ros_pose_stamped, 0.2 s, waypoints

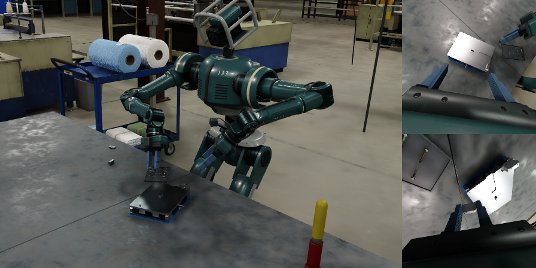R 483 25 96, 36 36 -86, -15 93 33, 31. L 475 299 209, 39 -54 -74, -81 -58 0, 90. Base. Camera 1499 1239 816, -68 -64 -34, -69 72 3
right_pose: {position: {x: 0.4829, y: 0.0250, z: 0.0955}, orientation: {x: -0.043, y: 0.963, z: 0.179, w: 0.195}}
right_gripper: {position: 0.0309}
left_pose: {position: {x: 0.4754, y: 0.2986, z: 0.2090}, orientation: {x: 0.830, y: -0.428, z: 0.318, w: 0.163}}
left_gripper: {position: 0.0900}
base: {forward: 0.0000, left: 0.0000, turn_left: 0.000}

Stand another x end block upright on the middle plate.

right_pose: {position: {x: 0.4819, y: 0.0548, z: 0.0755}, orientation: {x: -0.179, y: 0.946, z: 0.071, w: 0.263}}
right_gripper: {position: 0.0189}
left_pose: {position: {x: 0.4751, y: 0.2989, z: 0.2091}, orientation: {x: 0.832, y: -0.425, z: 0.317, w: 0.165}}
base: {forward: 0.0001, left: -0.0003, turn_left: 0.000}
